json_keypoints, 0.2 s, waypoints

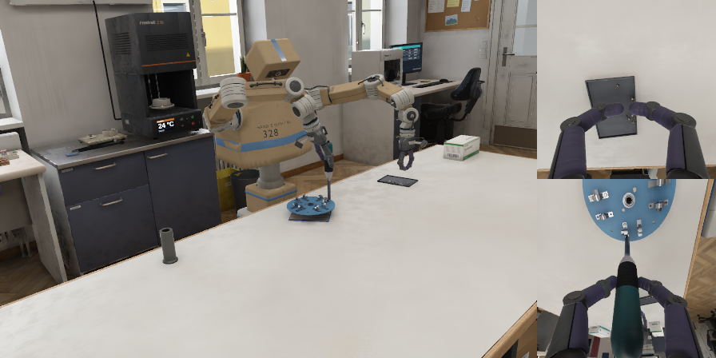R 456 -79 189, 12 37 -92, -94 34 1, 24, tips 0 -19 145, 0 21 146. L 506 340 66, 3 -7 -100, 13 -99 7, 6, tips 0 12 130, 0 -11 130. Base. Camera 1536 -1216 643, -75 59 -31, 63 77 -7
{"right": {"points": [440.8, -123.3, 299.3, 476.3, -86.8, 188.5, 434.9, -71.7, 188.9], "thumb": [0.0, -19.5, 145.5], "index": [0.0, 21.2, 145.6]}, "left": {"points": [502.4, 348.6, 185.4, 507.8, 327.5, 66.7, 504.3, 353.5, 64.8], "thumb": [0.0, 11.7, 130.0], "index": [0.0, -11.2, 130.4]}, "base": [0.0, 0.0, 0.000]}

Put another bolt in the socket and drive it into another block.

{"right": {"points": [440.9, -123.6, 300.1, 469.4, -84.2, 189.4, 442.0, -74.3, 189.7], "thumb": [0.0, 8.0, 132.3], "index": [0.0, -19.0, 123.4]}, "left": {"points": [508.7, 355.0, 173.4, 508.7, 339.7, 53.6, 510.2, 366.2, 53.2], "thumb": [0.0, 11.7, 129.9], "index": [0.0, -11.3, 130.4]}, "base": [0.0, -0.1, 0.000]}
